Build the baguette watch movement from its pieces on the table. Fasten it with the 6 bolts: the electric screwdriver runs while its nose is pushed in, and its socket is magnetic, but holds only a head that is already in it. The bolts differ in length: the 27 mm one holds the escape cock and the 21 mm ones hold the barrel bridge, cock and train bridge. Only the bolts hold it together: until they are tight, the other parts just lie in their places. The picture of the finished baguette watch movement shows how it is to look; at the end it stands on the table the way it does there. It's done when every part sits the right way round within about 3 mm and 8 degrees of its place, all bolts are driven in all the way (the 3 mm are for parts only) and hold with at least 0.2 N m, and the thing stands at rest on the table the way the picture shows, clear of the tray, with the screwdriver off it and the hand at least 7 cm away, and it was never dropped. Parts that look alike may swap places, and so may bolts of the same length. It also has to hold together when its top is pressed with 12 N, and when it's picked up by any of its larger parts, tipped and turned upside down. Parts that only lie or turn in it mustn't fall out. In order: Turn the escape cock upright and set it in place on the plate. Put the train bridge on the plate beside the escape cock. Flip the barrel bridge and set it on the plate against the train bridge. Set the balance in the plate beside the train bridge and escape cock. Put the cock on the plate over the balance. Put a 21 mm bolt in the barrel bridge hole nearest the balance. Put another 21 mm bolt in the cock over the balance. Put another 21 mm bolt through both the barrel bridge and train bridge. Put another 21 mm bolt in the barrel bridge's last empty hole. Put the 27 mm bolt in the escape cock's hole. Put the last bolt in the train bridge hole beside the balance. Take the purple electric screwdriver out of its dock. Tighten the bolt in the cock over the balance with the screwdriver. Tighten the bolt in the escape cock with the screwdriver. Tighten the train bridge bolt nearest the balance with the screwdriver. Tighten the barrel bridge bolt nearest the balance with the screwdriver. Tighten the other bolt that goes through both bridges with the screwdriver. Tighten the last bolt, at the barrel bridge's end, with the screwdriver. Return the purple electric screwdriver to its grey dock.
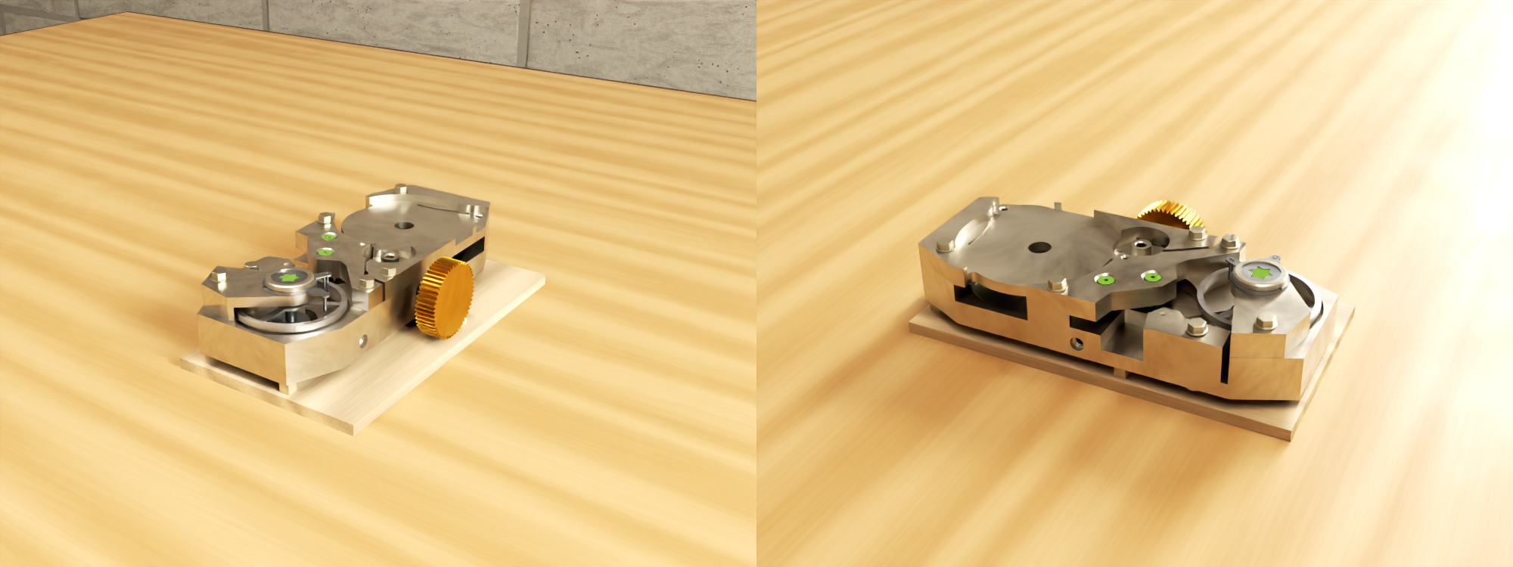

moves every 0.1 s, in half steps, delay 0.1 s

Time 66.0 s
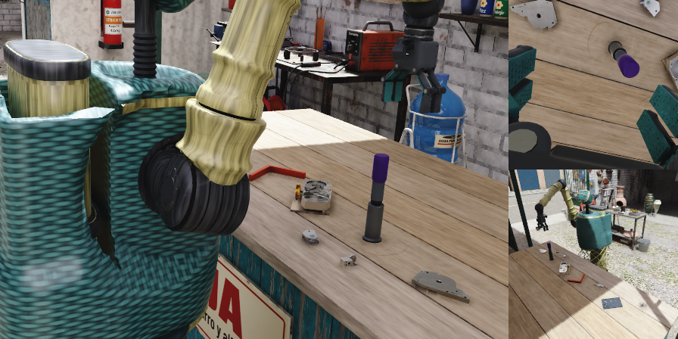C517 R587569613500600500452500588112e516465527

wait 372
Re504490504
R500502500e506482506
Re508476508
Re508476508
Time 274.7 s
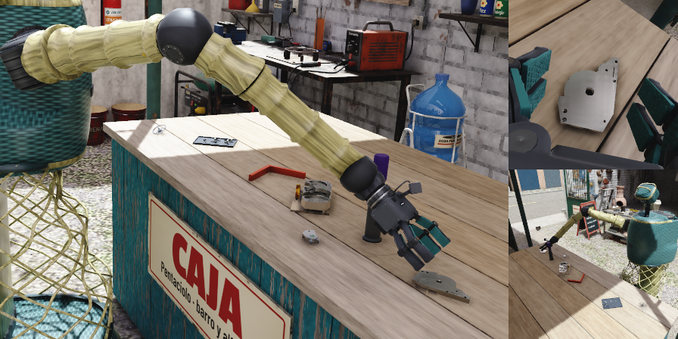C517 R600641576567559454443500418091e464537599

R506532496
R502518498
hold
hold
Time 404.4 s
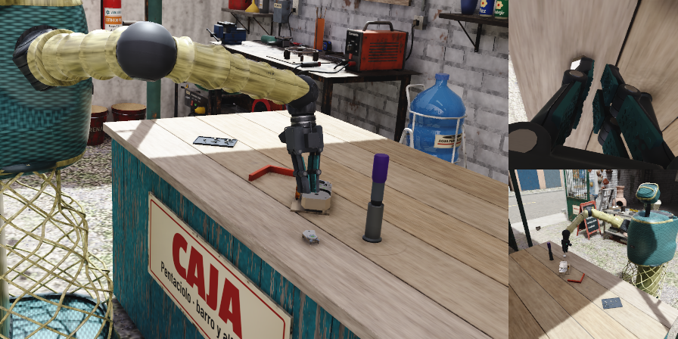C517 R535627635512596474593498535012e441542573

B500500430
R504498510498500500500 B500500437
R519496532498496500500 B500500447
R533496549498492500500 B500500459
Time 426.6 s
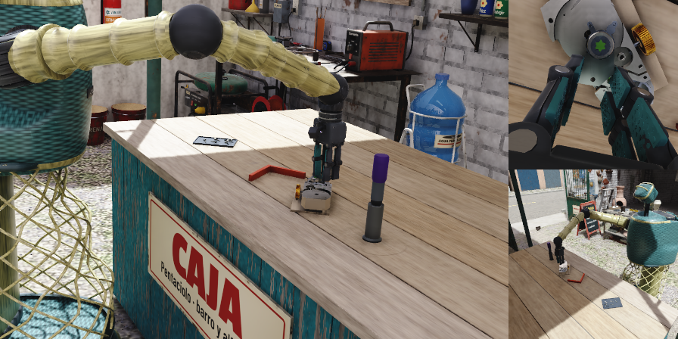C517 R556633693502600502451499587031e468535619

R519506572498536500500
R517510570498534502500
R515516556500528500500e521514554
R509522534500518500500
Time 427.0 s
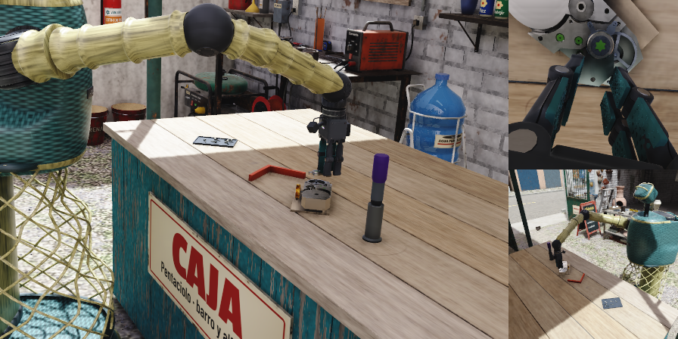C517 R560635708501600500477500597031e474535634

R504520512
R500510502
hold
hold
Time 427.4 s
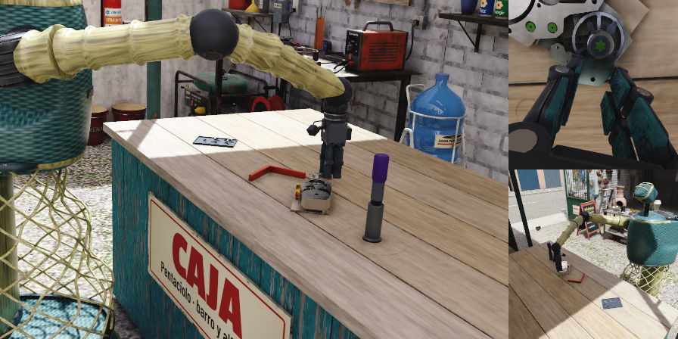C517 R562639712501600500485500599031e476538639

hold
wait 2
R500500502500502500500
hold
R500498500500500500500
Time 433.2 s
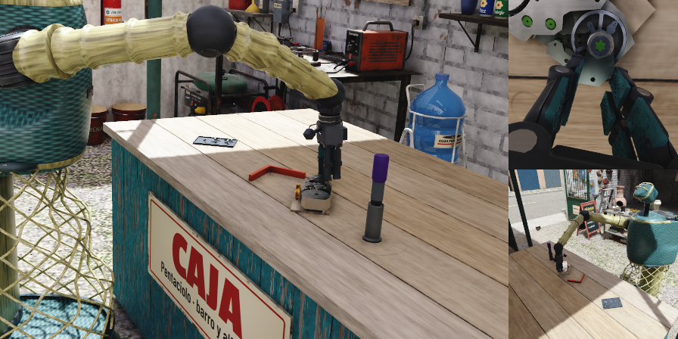C517 R561640713509600502478500598031e475536636

R500504502
R500504502
R498506502
R498506502
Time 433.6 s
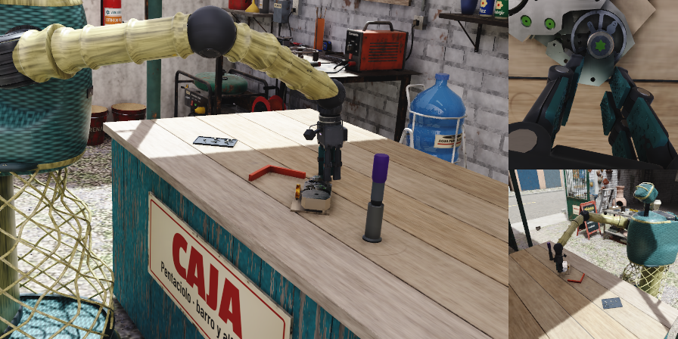C517 R561640713508600502478500598031e475537636

hold
R502504500
R504504500500500500500
R504502502
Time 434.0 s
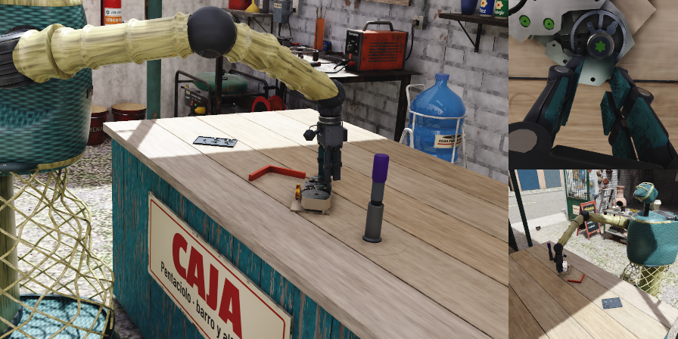C517 R561640713508600502478500598031e475537636

hold
R500502498
R498502496
R498502496e498506490
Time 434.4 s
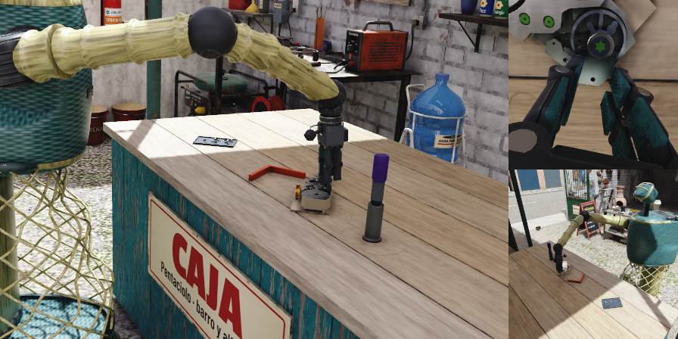C517 R562640713508600502478500598031e475537637

R498504498500502500500
R500504500500504504500
R504504500500506506500
R506506500498508506500
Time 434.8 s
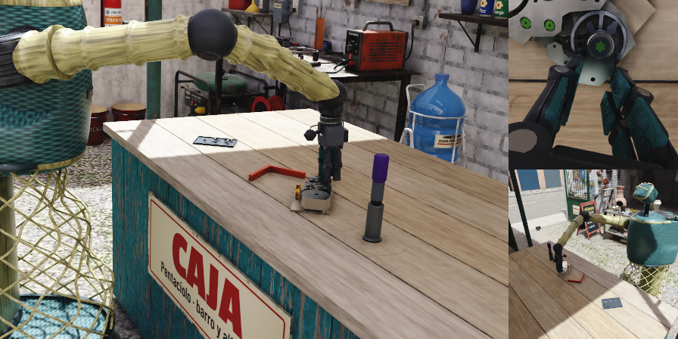C517 R561641713506600502480499598031e475538636

R504506500498506504500
R500506500500504502500
R498504502500502502500
R498504500
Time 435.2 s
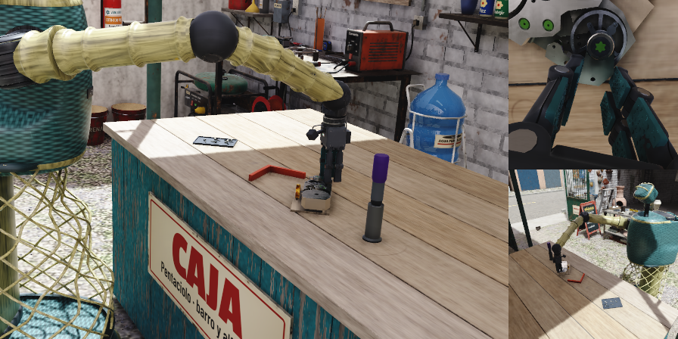C517 R562641713503600501484499599031e476539638

R498504500500502500500
R498504498
R498506496500502502500
R502506496
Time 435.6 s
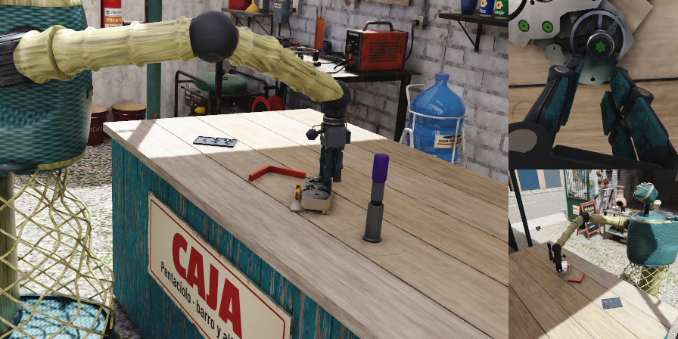C517 R562641712502600501485499599031e476539638

hold
R502506502
hold
R500504506
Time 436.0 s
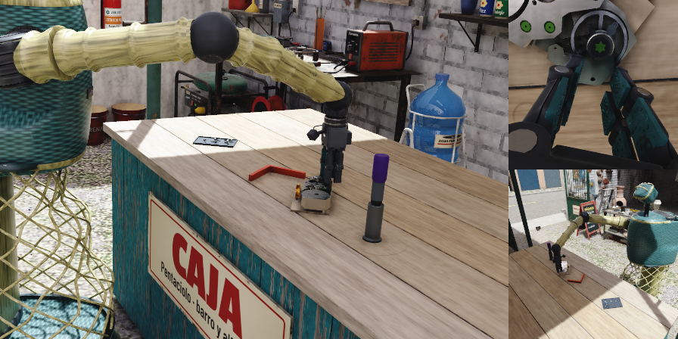C517 R562641712501600501486499599031e476540639

hold
R498506504
R498506502
hold
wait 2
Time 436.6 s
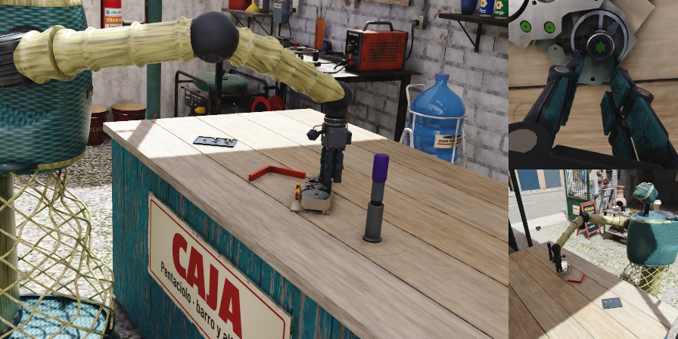C517 R562642712501600501486500599031e476540639

hold
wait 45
R498504502
R498498502
R498492502
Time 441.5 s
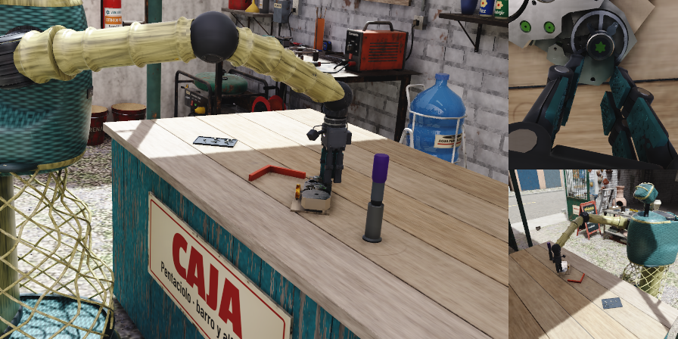C517 R562642712501600501486499599031e476540639

R498488502500500500500
R498486502
R500492502
hold
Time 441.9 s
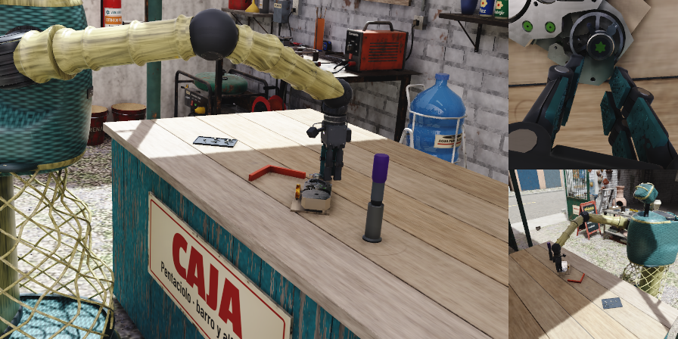C517 R562640712502600501486499599031e476538639

hold
hold
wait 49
R498498500502498494500
R498496498504494484500e489488470
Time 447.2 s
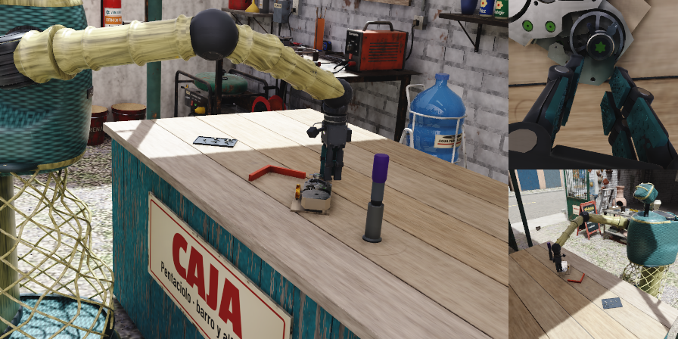C517 R562640712502600501486499599031e476538639

R496494498504490478500
R496494498506490476500
R498498500504492484500
R498500500
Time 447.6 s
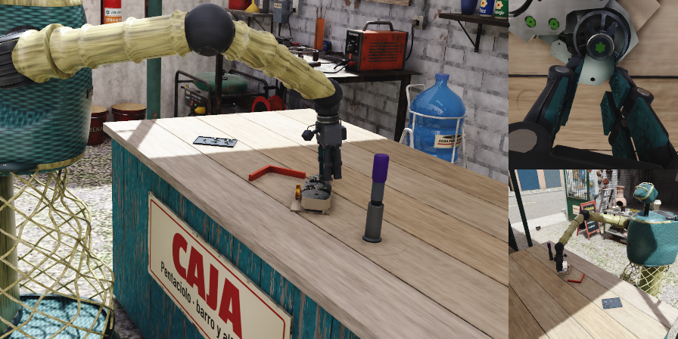C517 R561639712516599504480499598031e473534633

R498504500500500498500
R500504500
R500504500
R500504502
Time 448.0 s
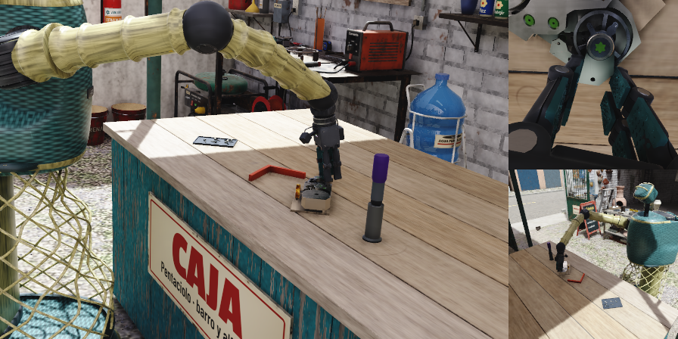C517 R561640712519598505478499598031e473534631

R498504504
R494500506
R492500506
R498498502
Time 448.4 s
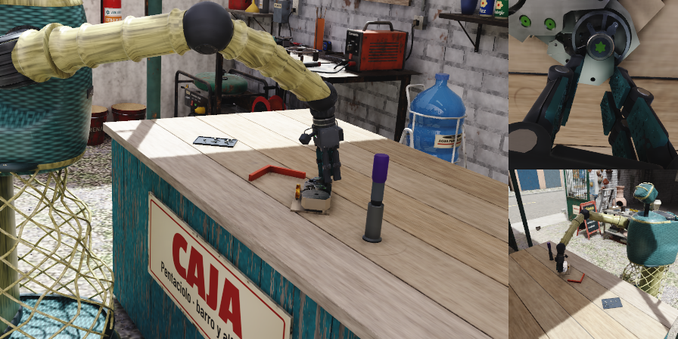C517 R561641712519598505478499598031e473534632

R502498500
R504498502
hold
R500500500
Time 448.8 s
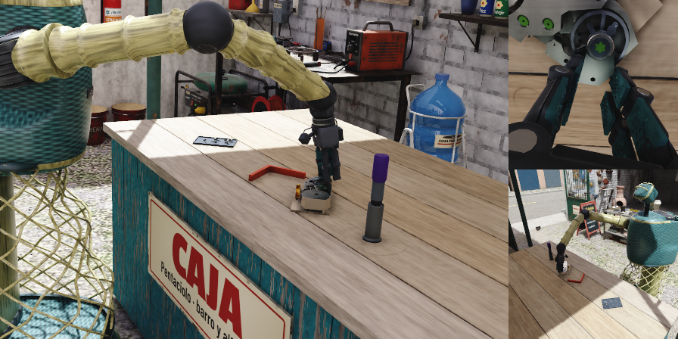C517 R561640713519598505478499598031e473534632

R498500498
R498498496
R498498496500500502500
R500500500500504504500
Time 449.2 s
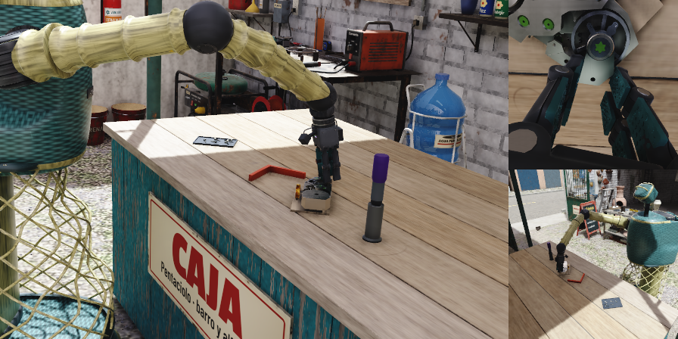C517 R561641712519598505478499598031e473534632

R502502502500506506500e506512506
R504502502498508508500
R504502500498508506500
hold
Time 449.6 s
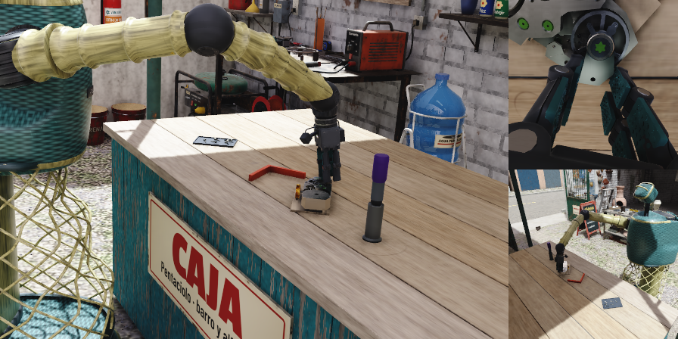C517 R561641712515599504482499598031e474535633

R498502502500502502500
hold
R498502500
R498502498500502502500
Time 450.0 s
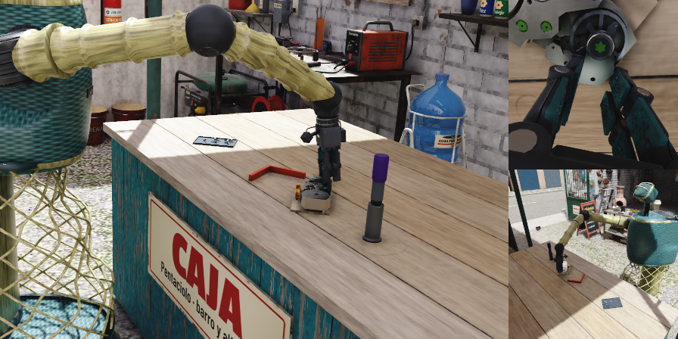C517 R561641712513599503485499599031e474536634

R498504496
R502504496
hold
R502502502
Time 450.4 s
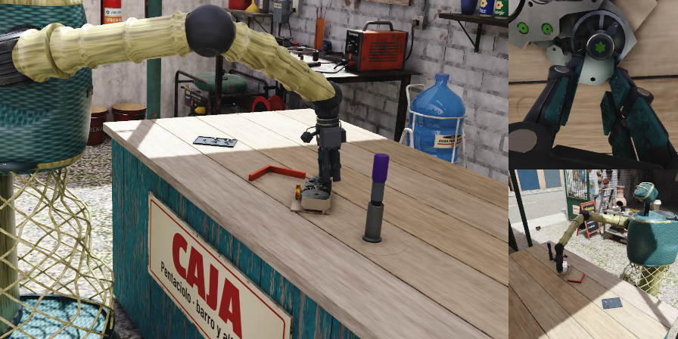C517 R561641712513599503486498599031e474536634

R502502504
R500502504
hold
R500502502500500500500
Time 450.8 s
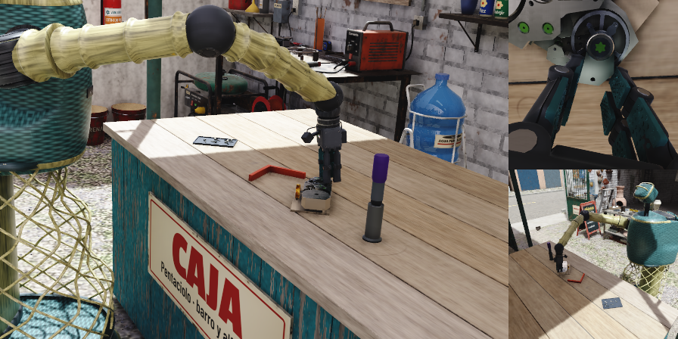C517 R562641712512599503486499599031e474536635

R500504500
hold
hold
hold
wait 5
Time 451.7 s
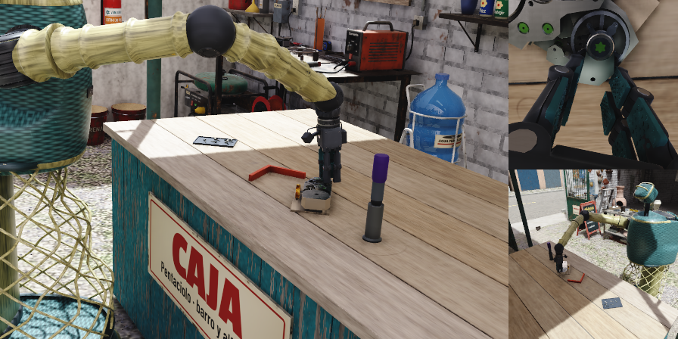C517 R562642712512599503486499599031e474536635

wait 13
R500502502
hold
hold
hold
hold
hold
hold
hold
hold
hold
hold
hold
hold
R500504502500500498515
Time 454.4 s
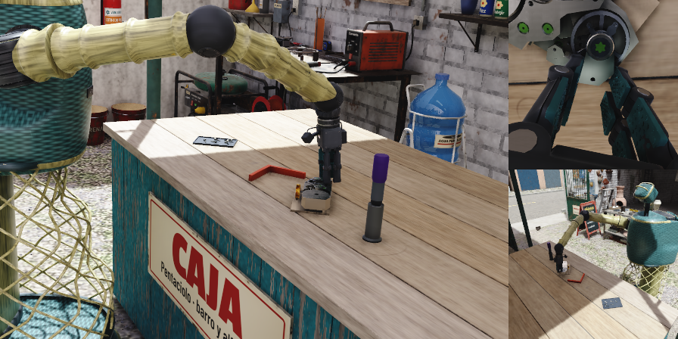C517 R562642712512599503486499599031e474536635

R500504502500500498509
hold
hold
hold
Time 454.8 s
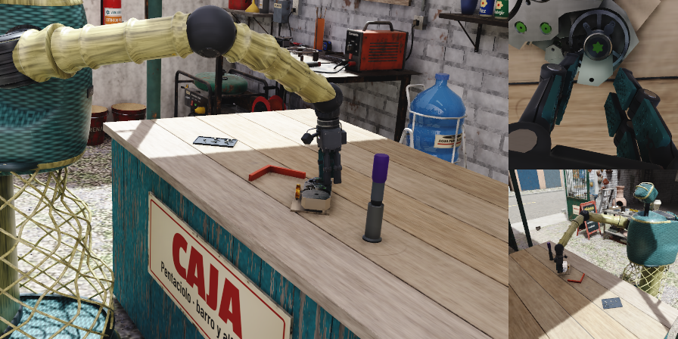C517 R562642712512599503486499599040e474536635

hold
hold
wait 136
R500492500
R500480500
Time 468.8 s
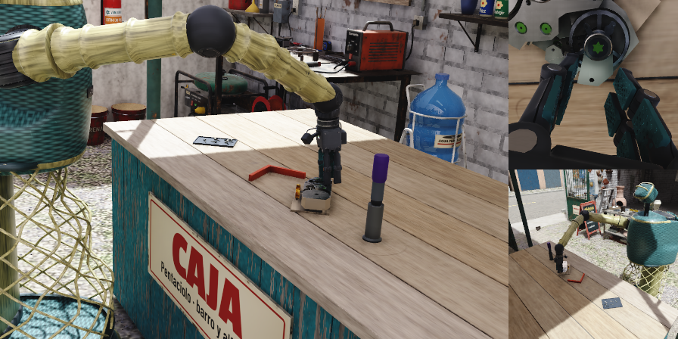C517 R562642712512599503486499599040e474536635

R500464500e494488492
R500450500
R500446500
R500454502
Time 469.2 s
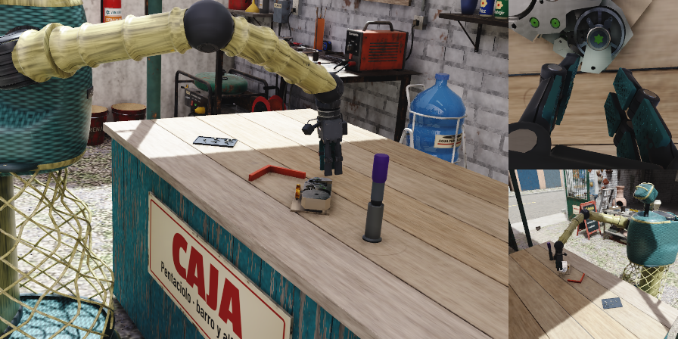C517 R562634712513599503486499599040e473533634

R498470502
R500486500
hold
R500500500
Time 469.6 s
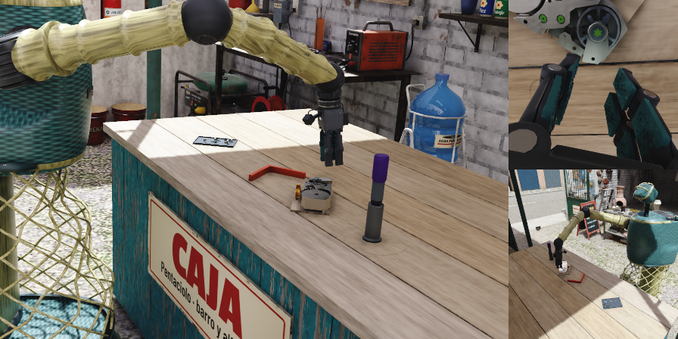C517 R562628712512599503486499599040e472529633

hold
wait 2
B500500501
R500500510 B500500509
R503500536500496500500e510510520 B500500522
